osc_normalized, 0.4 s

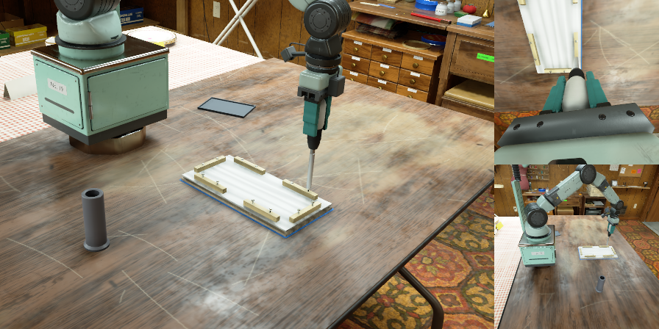R 552 115 180, 0 0 -100, -12 99 0, 35. Camera 1155 -823 655, -57 68 -46, 75 66 5

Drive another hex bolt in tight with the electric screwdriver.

[0.000, -0.004, -0.011, 0.000, 0.000, 0.000, 0.48]
